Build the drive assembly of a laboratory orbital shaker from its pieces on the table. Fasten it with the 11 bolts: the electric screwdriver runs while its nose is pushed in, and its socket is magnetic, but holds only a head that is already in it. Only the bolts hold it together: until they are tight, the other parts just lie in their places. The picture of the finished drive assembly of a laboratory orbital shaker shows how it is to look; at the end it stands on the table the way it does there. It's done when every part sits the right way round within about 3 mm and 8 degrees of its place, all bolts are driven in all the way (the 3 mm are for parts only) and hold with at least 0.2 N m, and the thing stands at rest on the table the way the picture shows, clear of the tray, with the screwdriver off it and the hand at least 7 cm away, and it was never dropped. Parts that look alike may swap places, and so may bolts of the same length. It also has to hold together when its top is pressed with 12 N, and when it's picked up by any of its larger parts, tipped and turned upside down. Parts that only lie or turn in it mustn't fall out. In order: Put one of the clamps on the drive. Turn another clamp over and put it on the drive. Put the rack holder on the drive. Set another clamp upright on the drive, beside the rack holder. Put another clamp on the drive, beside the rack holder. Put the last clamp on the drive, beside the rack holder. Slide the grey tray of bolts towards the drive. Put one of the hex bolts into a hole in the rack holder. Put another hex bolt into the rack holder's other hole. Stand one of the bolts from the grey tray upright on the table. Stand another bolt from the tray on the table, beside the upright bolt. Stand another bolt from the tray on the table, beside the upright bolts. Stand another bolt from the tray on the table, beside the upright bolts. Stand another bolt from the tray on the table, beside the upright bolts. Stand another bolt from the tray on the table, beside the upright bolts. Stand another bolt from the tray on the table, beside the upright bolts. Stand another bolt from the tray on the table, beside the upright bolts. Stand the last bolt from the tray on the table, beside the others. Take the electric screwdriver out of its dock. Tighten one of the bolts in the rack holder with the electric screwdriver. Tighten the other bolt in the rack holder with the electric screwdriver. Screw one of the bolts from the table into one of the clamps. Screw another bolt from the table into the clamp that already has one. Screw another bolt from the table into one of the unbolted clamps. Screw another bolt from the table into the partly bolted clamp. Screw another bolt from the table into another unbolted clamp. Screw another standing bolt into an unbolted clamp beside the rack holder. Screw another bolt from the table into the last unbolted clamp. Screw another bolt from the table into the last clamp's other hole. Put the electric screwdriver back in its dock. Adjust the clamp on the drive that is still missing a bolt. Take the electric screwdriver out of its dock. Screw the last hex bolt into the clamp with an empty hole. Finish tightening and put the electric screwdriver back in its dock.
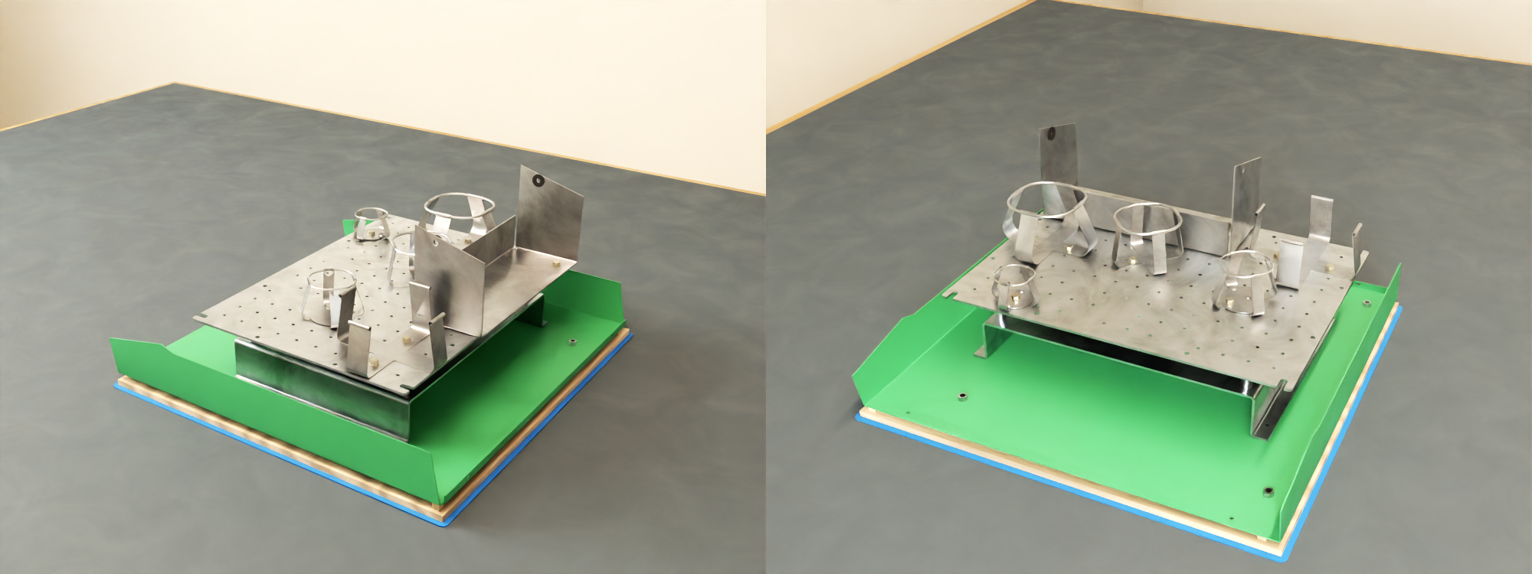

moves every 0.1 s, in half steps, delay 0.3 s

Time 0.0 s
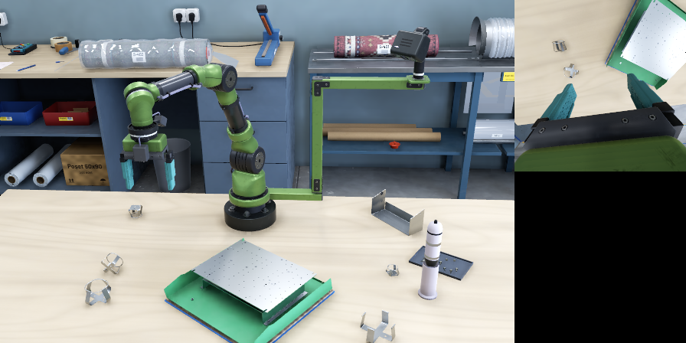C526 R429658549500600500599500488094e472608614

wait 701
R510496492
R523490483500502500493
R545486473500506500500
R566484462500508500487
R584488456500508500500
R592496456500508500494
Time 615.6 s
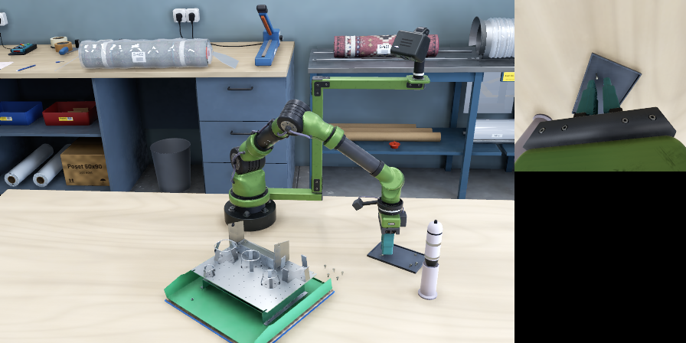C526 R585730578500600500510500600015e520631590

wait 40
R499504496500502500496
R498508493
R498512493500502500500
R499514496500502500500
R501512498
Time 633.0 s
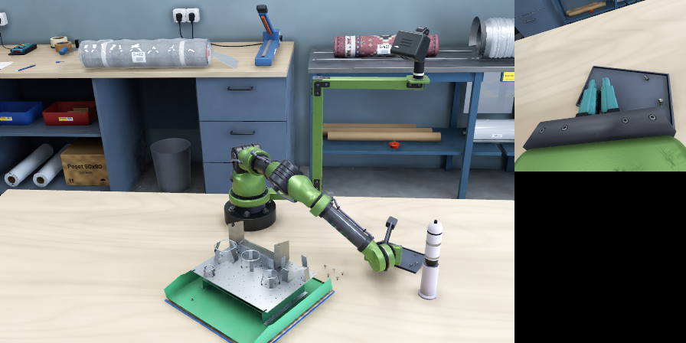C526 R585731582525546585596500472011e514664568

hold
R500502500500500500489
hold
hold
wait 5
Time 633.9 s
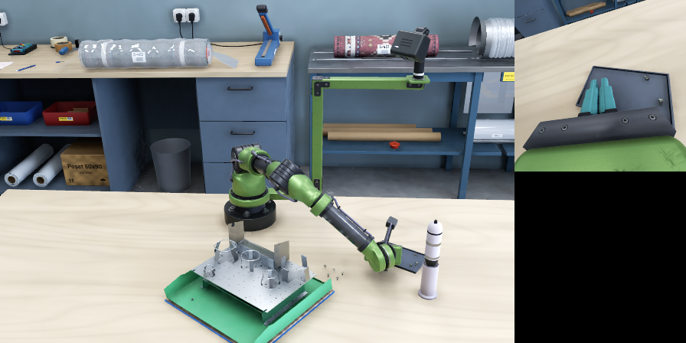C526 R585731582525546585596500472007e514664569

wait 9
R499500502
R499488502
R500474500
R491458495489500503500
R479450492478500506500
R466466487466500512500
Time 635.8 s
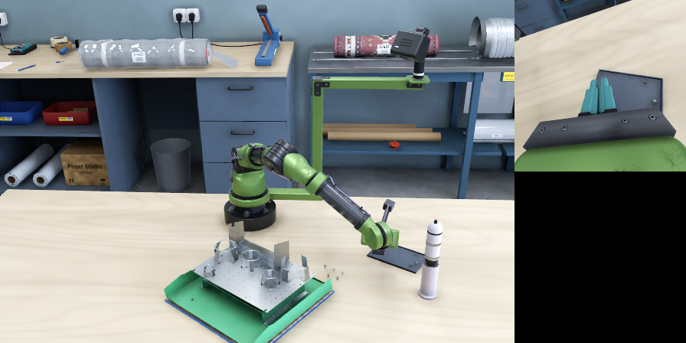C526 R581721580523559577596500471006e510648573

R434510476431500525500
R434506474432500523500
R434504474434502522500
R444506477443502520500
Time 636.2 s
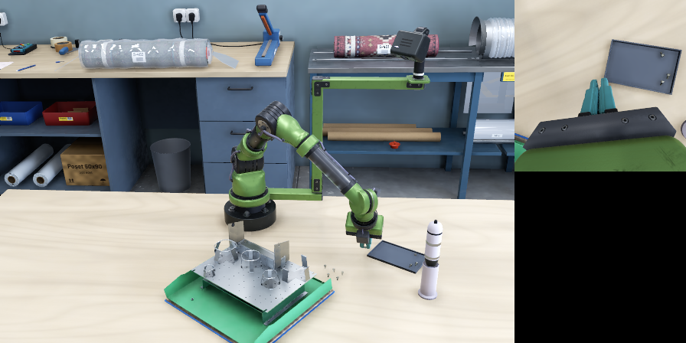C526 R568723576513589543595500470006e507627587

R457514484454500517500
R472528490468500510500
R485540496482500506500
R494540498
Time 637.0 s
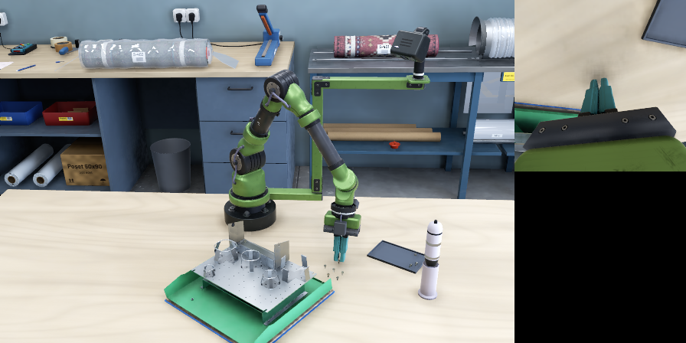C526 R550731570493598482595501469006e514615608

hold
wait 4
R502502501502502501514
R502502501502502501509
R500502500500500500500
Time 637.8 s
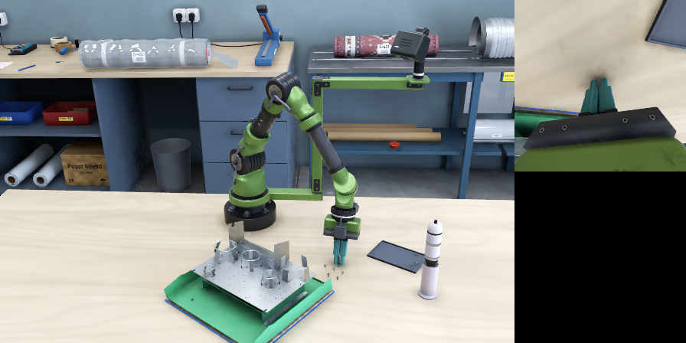C526 R550733570492598481595501469006e514615607

hold
hold
hold
hold
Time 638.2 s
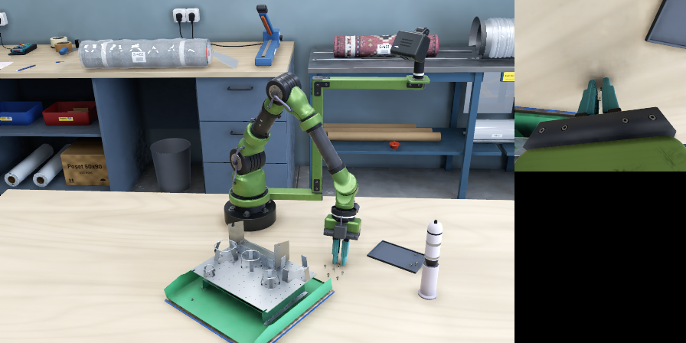C526 R550733570492598481595502468020e515616607

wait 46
R500498500
R500486500
R502474501
R506466500502494499500
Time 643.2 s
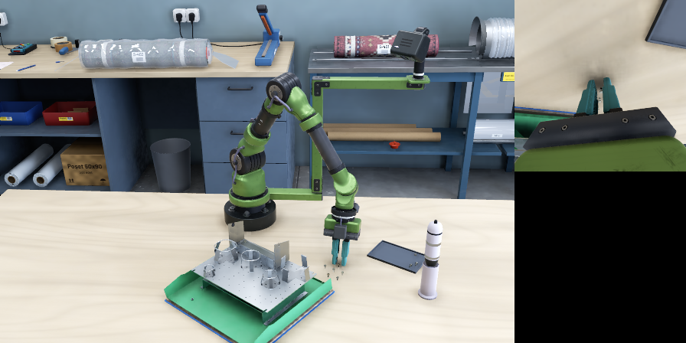C526 R550733570492598481595502468015e515616606

R513466499505486497500
R520478501511470499500
R531492502517456498500
R539500502521444499500
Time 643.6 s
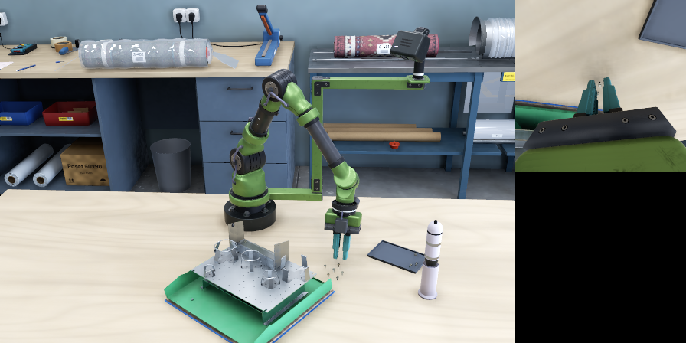C526 R551728570493598482596501471015e512614608

R543502503523436500500
R543500501524434502500
R541500501524434504500
R539500500523432508500
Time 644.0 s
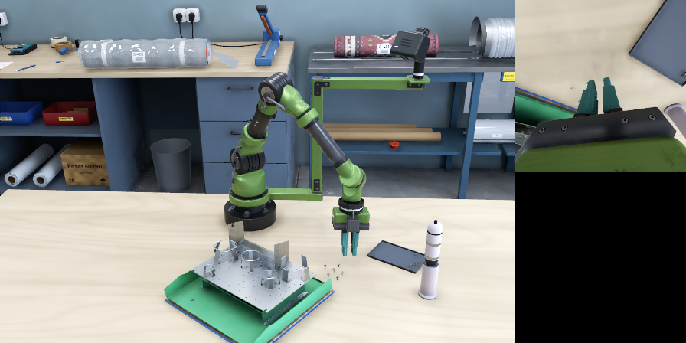C526 R558726570498600493600502506015e509615604

R537500502522432512500
R537500500521432516500
R536500497518432517500
R534500497516434519500
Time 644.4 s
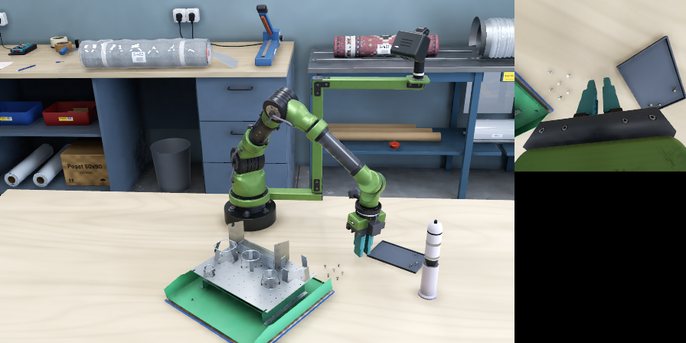C526 R567726570493599509585501553015e512623594

R532500496513434520500
R532498496511434522500
R533496492508432523500
R535496493504432524500
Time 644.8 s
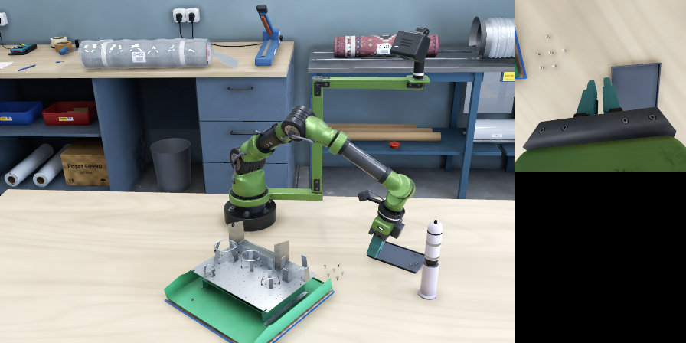C526 R574726570474595514549501587015e524634589

R536498491502432523500e562550531
R538498489498434524500e551552526
R539498488496434524500e543548526
R541496486492432523500e536540526
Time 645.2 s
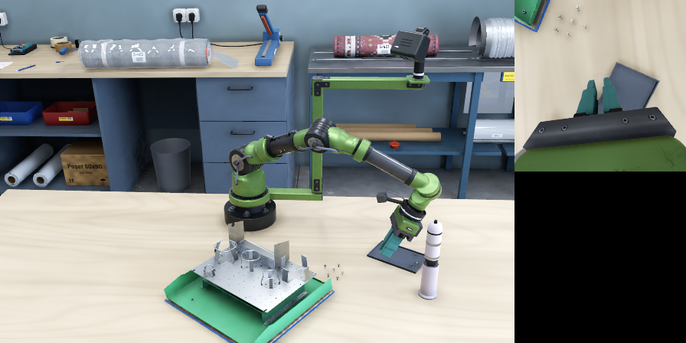C526 R582725568454589500502501600015e539645593

R542496484490434522500e529532524
R539500486489440520500e521524520
R535506487488448515500e512518509
R525518492491466510500
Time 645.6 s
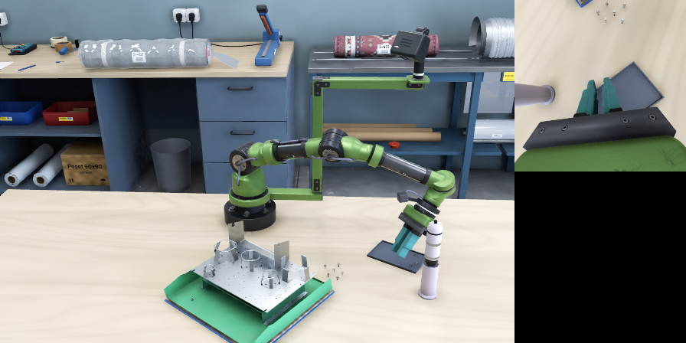C526 R590724565446579471454500589015e548655599

R512526495495484503500e502522492
R502518499498494499500
hold
R500500500500500500500
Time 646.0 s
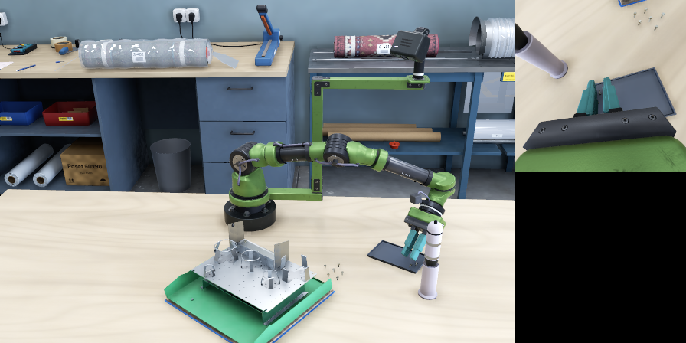C526 R597727563450571450428500570015e552660602

hold
hold
hold
hold
hold
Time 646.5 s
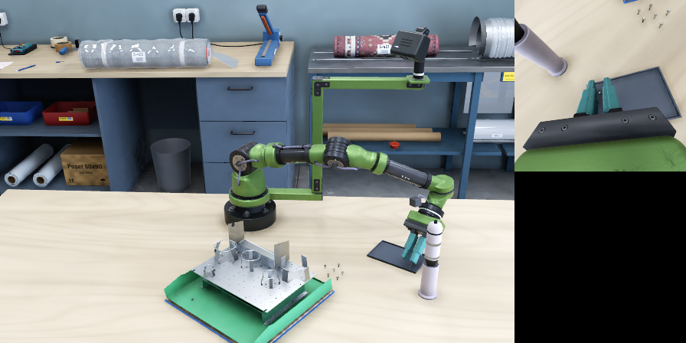C526 R597728563451571449428500569015e551662600

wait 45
R502502499500500500496
R505506497500498500500
R505512495500496500500
R503514497500496500507
R501514498
hold
hold
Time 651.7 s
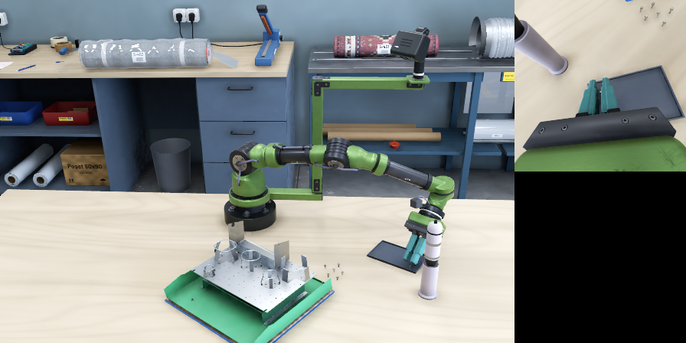C526 R597729563452571448427500568011e552663601

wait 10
R500500500500500500489
hold
hold
hold
hold
hold
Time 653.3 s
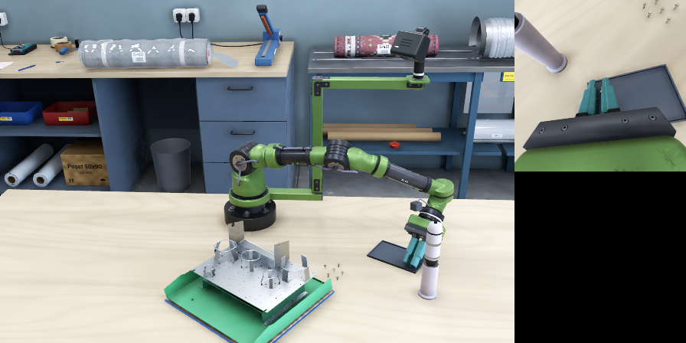C526 R598731562453571448426500567012e552664600

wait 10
R499494502
R499484502500498500500
R499482502500490500500e485480486
R495488503500478500500
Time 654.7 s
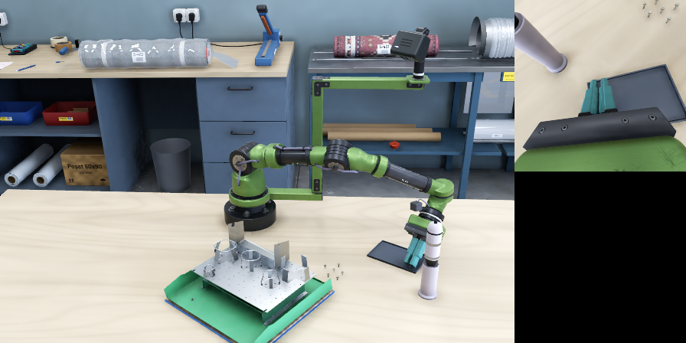C526 R598731562452571448426500567006e552664600

R493496502500470500500
R495500503500466500500
R495508503500474500500e475484477
R499516504500486500500
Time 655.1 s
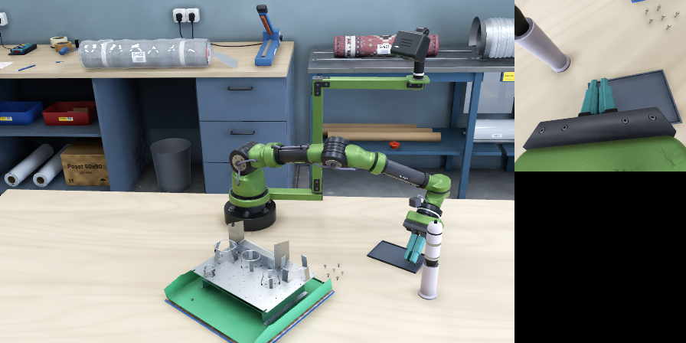C526 R597728563457571444421500561006e549659598

R500518500
R500510500
hold
hold
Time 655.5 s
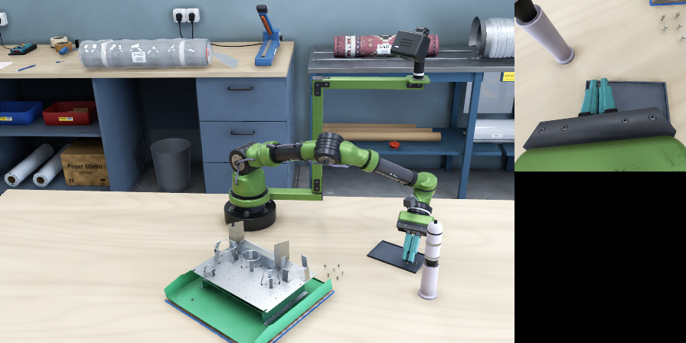C526 R596730564468571437411500545006e544656593

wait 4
R500500500500498500514
R500500500500498500505
hold
hold
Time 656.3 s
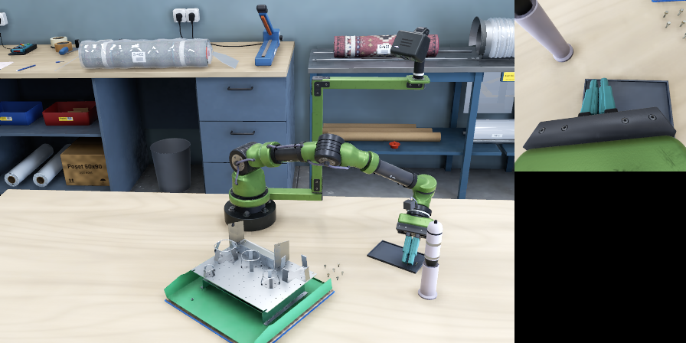C526 R596731564468571437411500545006e545656593

hold
hold
hold
hold
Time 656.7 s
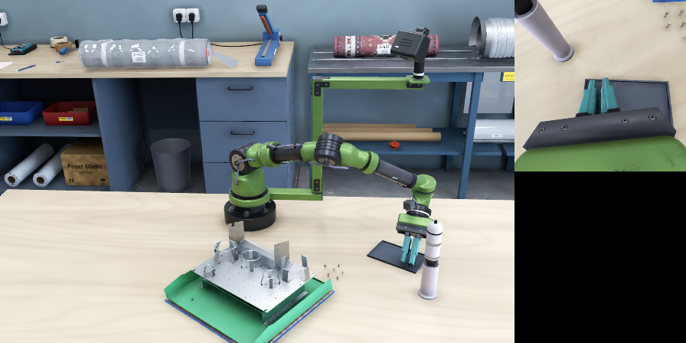C526 R596731564469571436410500544011e545656593

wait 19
R500498500
R500492500
R499486502495500503505
R499486504483500508500
R498490506474500514504e529516531
R498494506471502515500e528528526
R497496505474502512500
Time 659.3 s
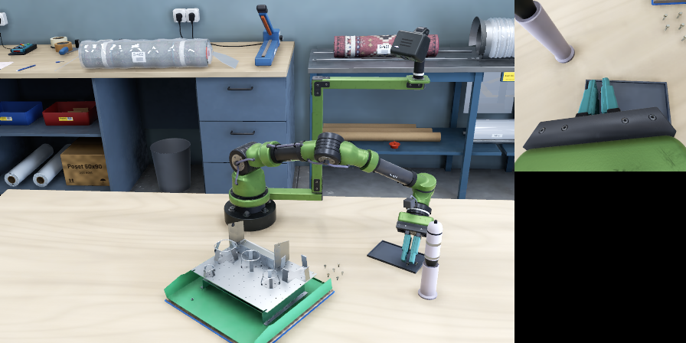C526 R596730564468570436410500544011e545655594

R499498504483500508500e515516514
hold
R500500500
hold
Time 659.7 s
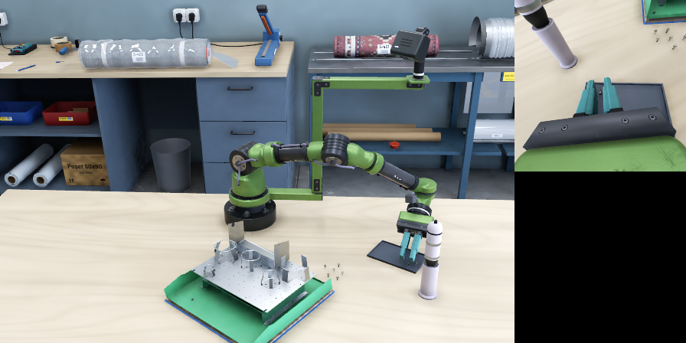C526 R596728565462553424411500545016e550659600

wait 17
R501502498500500500496
R503506497
R505510495
R505514497500500500506
R502512499
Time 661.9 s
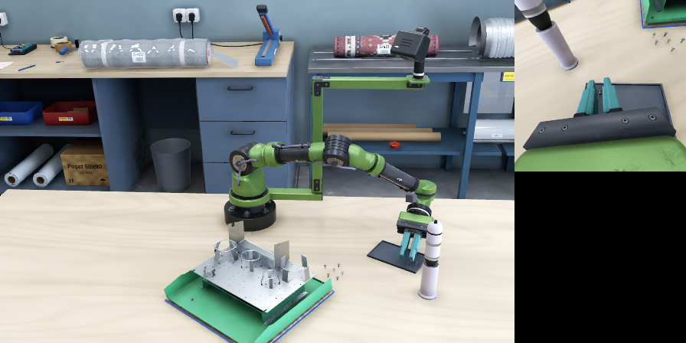C526 R596728565461550423411500545015e551660600

R500508500
hold
hold
hold
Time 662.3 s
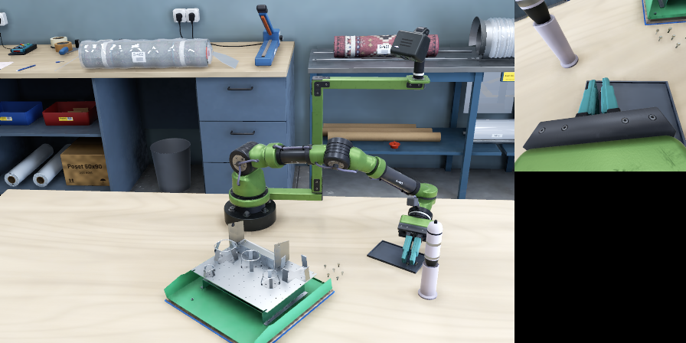C526 R597730564461550423411500545011e552663601

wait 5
Re502494507
hold
hold
R500500500500500500489
hold
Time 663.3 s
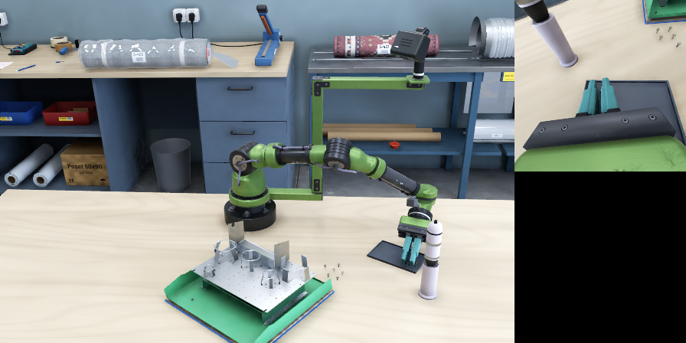C526 R597731564461550423411500545011e552662601

hold
hold
hold
hold
hold
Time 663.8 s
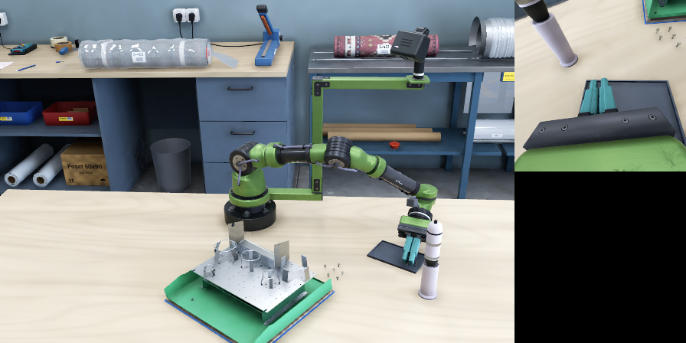C526 R597731564461550423411500545007e552662602

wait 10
R498496499e496502493
R500484500
R494476498505502497500
R481478495514504493500e470472467
R462488486526508486500
R443498481539514477500
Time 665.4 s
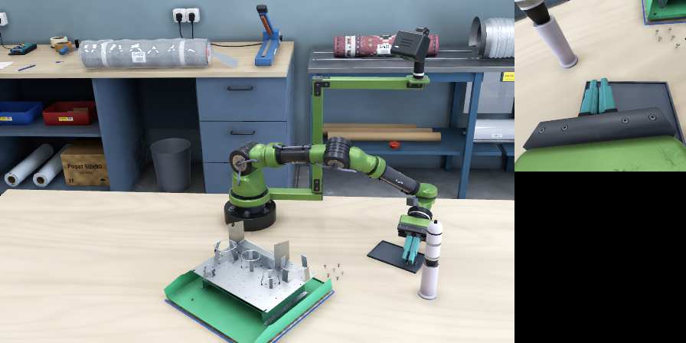C526 R596729564461550423411500545006e552662601

R431504479549516472500
R423504479554518467500e364488397
R421502477555518463500
R422502475554518461500
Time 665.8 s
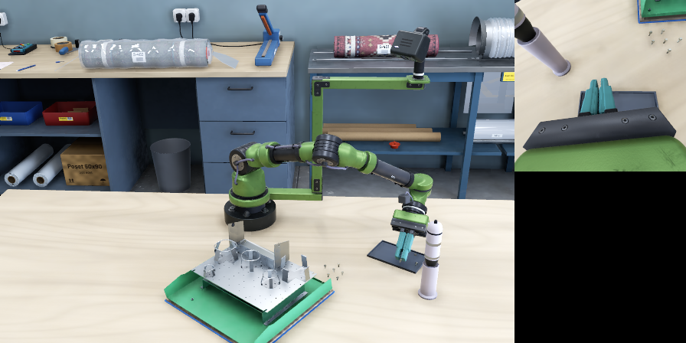C526 R589727562463567436413500550006e540655589

R426502476552518460500e337538438
R428500475553518458500
R432496476548518459500
R441496480539516463500
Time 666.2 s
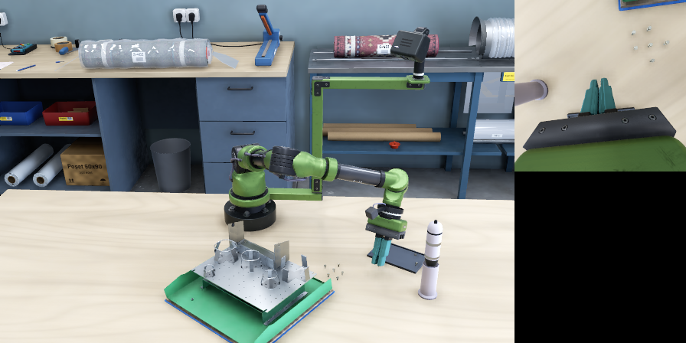C526 R572727557480594472420501561006e509654569

R456504486528510472500
R473522491517506484500e450548501
R489534495508504492500
R496532499
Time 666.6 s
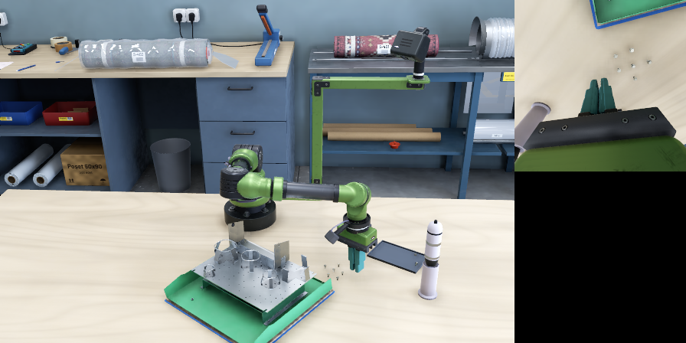C526 R558726552508599507429501571006e477665564

R498522499
hold
hold
R499500502
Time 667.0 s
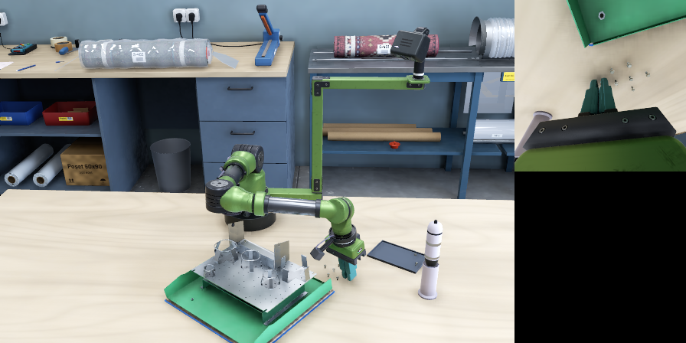C526 R555732551517597515432501573006e470674564

hold
hold
hold
hold
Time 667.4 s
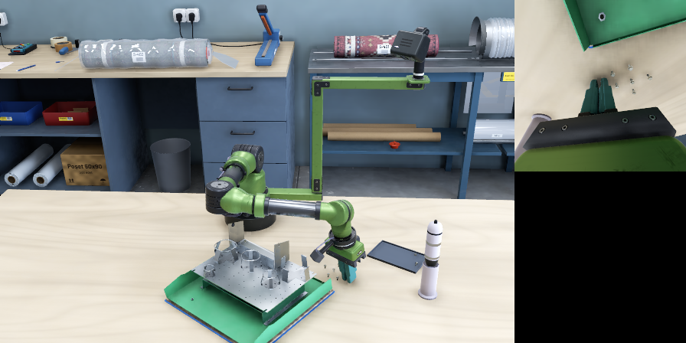C526 R555733551517598514431501573006e470674564

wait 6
R500500500500500500514
R500500500500500500509
hold
hold
hold
hold
hold
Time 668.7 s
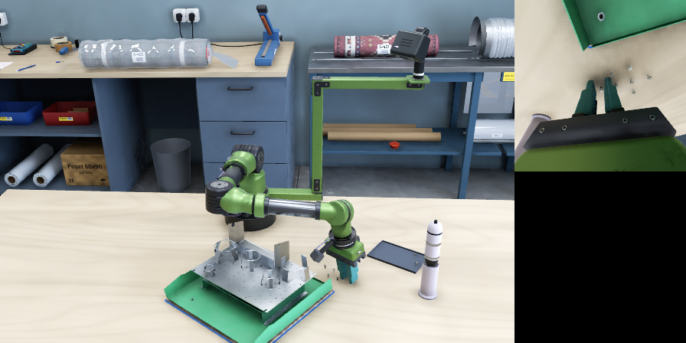C526 R555733551516598514431501573020e470674564

hold
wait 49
R498490499
R498476499
R498468499
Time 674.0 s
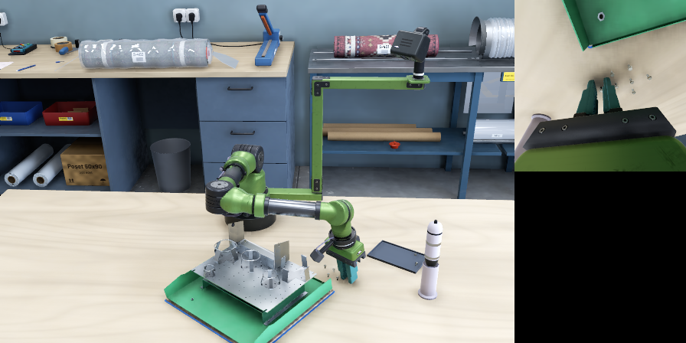C526 R555733551516598514431501573015e470674564

R499464498
R499474498e502490501
R500488500
hold
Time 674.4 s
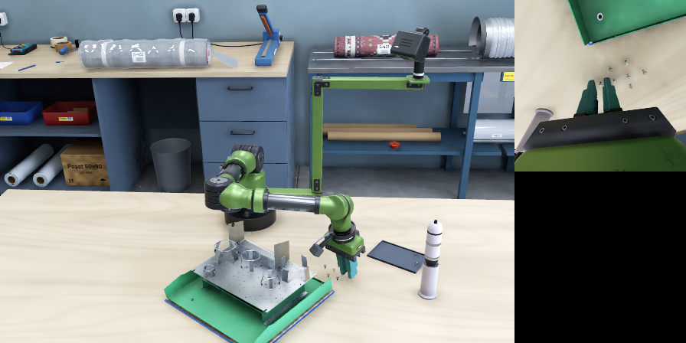C526 R554728551517598514431501573015e470671564

hold
hold
hold
hold
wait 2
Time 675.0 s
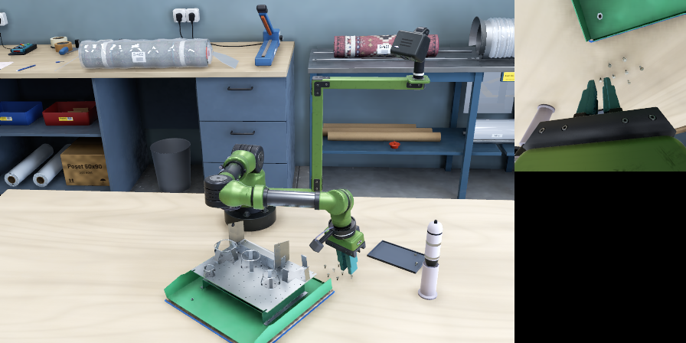C526 R554725551516598514431501573015e470670564

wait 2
Re501486502
Re504454507
Re509430513
Re516422517
R500500500e521424520
Re525428523
Re530430527
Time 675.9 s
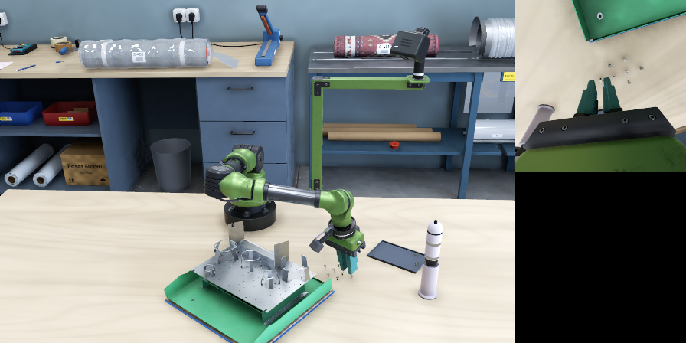C526 R554725551516598514431501573015e471661566

Re536434528
Re540440529
Re542446530
Re544452530
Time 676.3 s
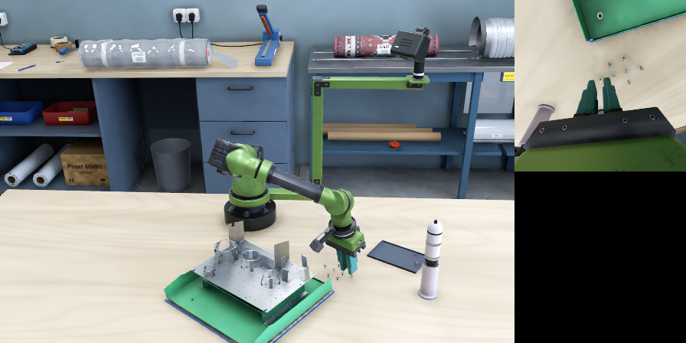C526 R554726551516598514431501573015e476646571

Re546456531
Re547462531
Re547466531
R500500500e547472531
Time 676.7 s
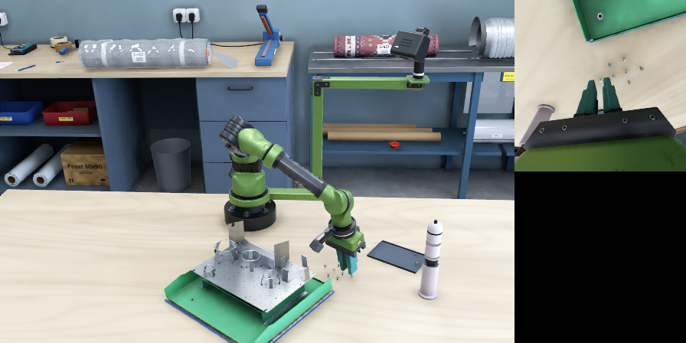C526 R554726551516598514431501573015e484634577

Re548476529
Re544482528
hold
Re512496507
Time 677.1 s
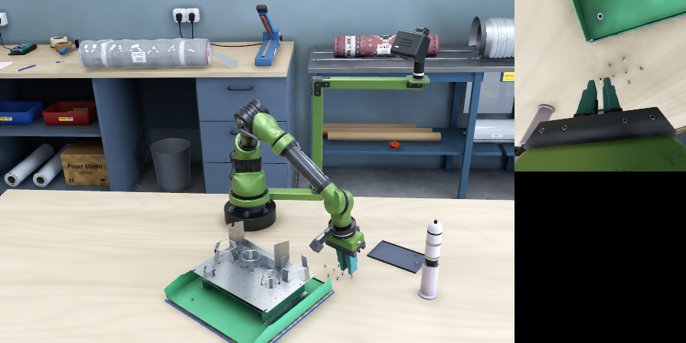C526 R554726551516598514431501573015e494626584

hold
R500500500
hold
hold
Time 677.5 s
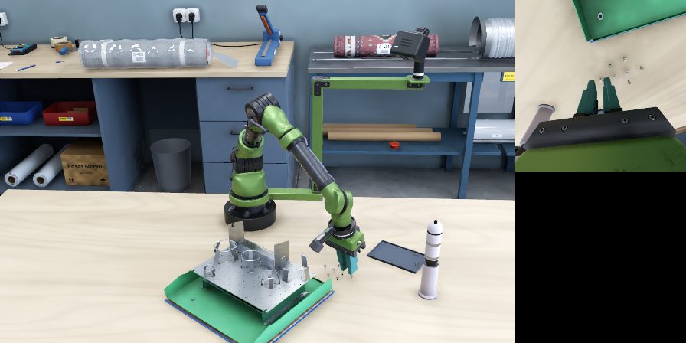C526 R554725551516598514431501573015e500624588

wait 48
R505500503499506502500
R513500506497516503500
R524500511494534507500
R537502516493550511500
